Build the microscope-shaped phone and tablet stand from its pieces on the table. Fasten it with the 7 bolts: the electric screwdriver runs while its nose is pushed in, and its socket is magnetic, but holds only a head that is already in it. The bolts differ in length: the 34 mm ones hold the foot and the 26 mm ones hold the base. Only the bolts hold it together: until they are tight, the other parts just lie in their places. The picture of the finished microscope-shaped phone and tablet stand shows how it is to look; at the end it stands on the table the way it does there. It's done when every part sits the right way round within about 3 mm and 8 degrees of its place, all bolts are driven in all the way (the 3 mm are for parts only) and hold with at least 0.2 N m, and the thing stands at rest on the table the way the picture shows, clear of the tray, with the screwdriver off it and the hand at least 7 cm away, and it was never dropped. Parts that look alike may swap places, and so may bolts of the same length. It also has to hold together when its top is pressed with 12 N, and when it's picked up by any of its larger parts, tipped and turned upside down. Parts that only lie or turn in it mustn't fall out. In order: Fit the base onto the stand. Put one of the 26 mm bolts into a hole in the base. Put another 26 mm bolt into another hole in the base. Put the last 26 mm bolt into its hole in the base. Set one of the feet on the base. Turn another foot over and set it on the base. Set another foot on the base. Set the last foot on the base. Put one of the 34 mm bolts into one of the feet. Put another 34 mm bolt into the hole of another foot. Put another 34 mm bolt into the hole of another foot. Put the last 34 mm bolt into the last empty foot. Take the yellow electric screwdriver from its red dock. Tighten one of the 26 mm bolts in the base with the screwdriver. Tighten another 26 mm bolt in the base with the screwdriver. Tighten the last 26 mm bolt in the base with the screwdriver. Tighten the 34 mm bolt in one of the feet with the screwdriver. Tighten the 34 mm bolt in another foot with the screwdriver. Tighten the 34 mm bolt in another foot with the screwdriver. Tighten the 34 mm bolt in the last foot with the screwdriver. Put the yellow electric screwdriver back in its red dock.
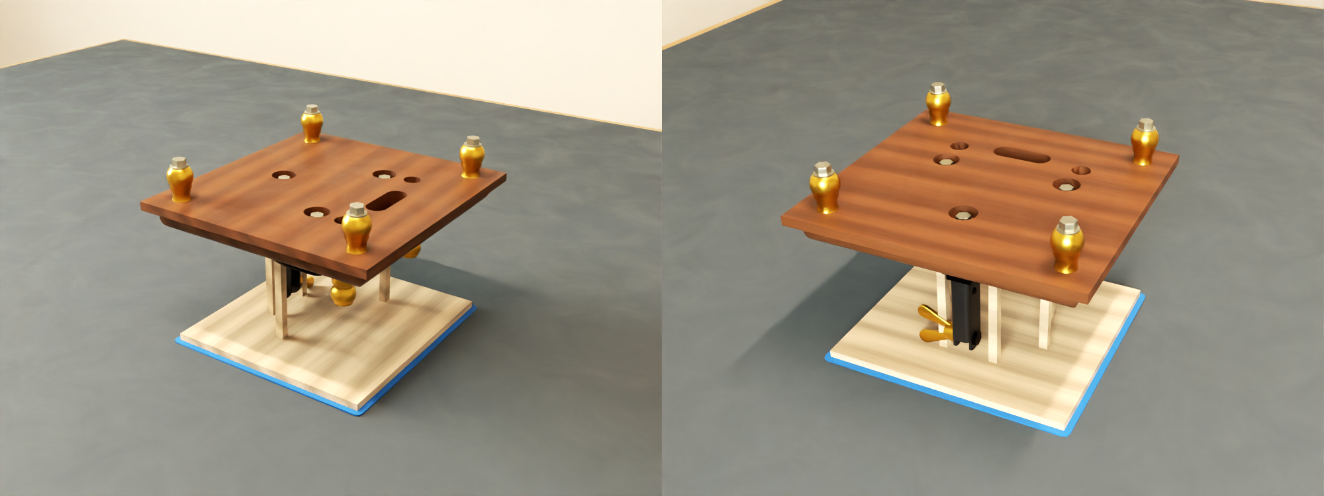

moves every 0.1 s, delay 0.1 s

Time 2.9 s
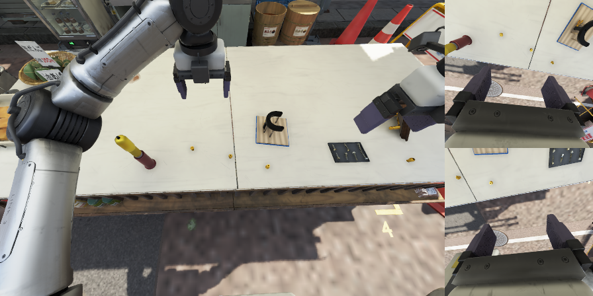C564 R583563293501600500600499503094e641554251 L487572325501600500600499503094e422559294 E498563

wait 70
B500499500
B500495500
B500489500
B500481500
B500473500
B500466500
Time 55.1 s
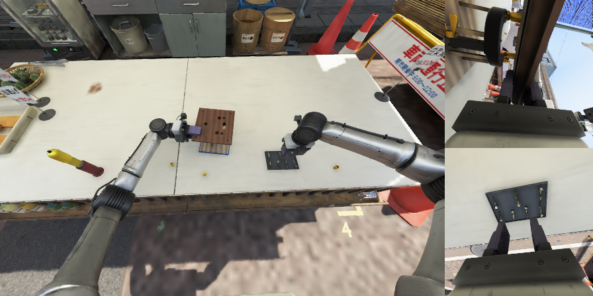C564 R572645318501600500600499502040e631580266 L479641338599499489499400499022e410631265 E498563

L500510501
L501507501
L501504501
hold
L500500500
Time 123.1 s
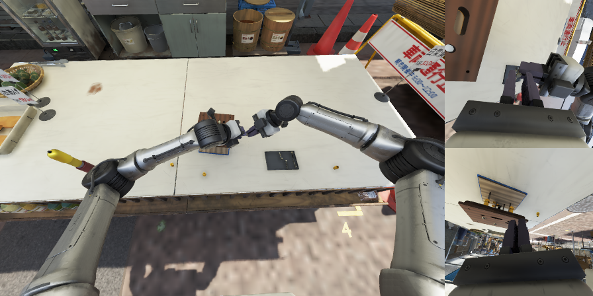C564 R528631332443582497538523410004e615583280 L520627331565562544566426506015e415613281 E498563

hold
R500500500
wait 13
L501501501
L503502502
L506504503
L509506505
L509507506
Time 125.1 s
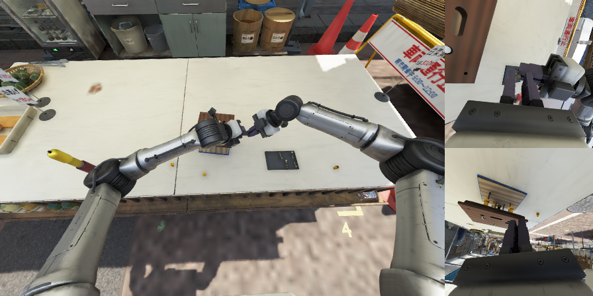C564 R528631332443582497538523410004e615583280 L521628332565562544566426506015e417613281 E498563

L507507505
L504505503
L503504502
hold
hold
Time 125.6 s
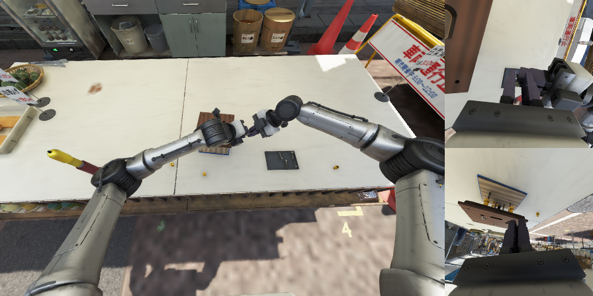C564 R528631332443582497538523410004e615583280 L524631334565562544567426506015e420614282 E498563

L500500500500500500495
hold
L500500500500500500495
L500499500500500500496
hold
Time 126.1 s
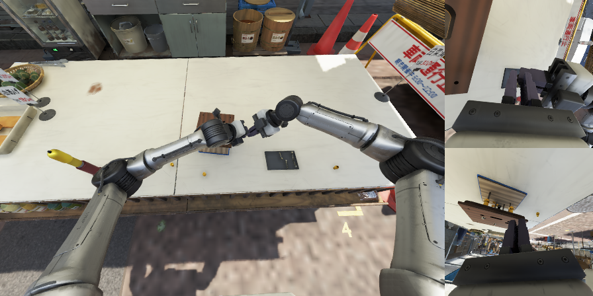C564 R528631332443582497538523410004e615583280 L524631334565562544567426506011e420614282 E498563

hold
hold
L500500500
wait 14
R500500500500500500514
R500500500500500500511
hold
hold
hold
hold
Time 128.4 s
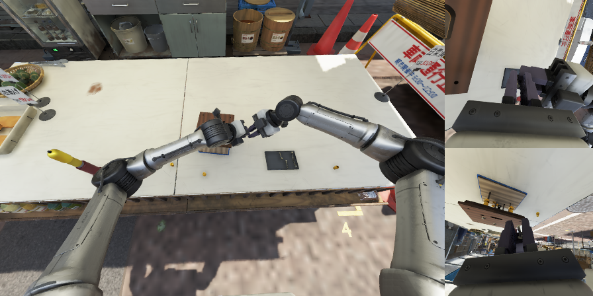C564 R528631332443582497538523410015e615583280 L524631334565562544567426506011e420614282 E498563

R501499500 L499499499
R503497500 L497498499
R508495499501499499508 L492497499499500503500
R516494498502497498500 L486496498497501508500
R526494496504494496519 L480496500494503514500
R534496494506491495500 L476499503491504519500
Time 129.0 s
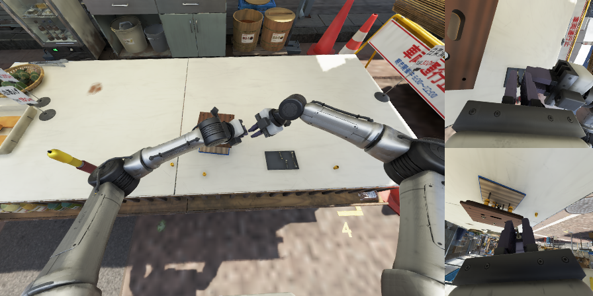C564 R531630332444583497540524411019e617582279 L521629334562566543570429507011e418612282 E498563

R541499492507489494512 L473501506489505522500e500465515
R546503491507488493500 L473503508488506524500
R547506490507488492500 L473505509488506525500
R548509490507487492500 L473507510487506525500
R547510489506486492500 L474508509487506524500
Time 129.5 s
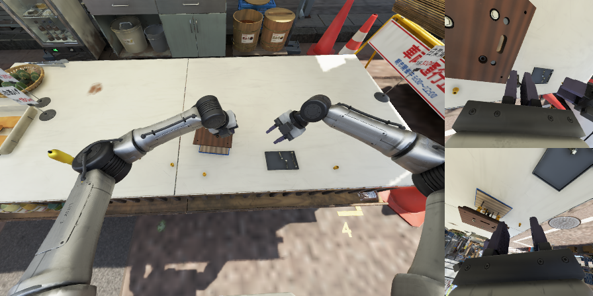C564 R555631327456590498561528426040e631579266 L505631337530593521594467510011e420594290 E498563

R547511490506486492500 L476511508487506522500
R547512490506487492500 L480513507489506518500
R548512490505486492500e515495479 L486513506492504513500
R547513490505486492500 L492512503495502509500
R546513490504486492500 L496509502
